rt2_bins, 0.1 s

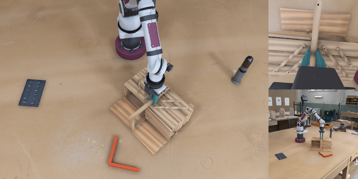R 399 49 138, 0 0 -100, -82 -57 0, 15. Camera 879 -82 1090, -49 5 -87, 13 99 -1

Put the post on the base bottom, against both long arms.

0 128 128 128 128 128 128 255
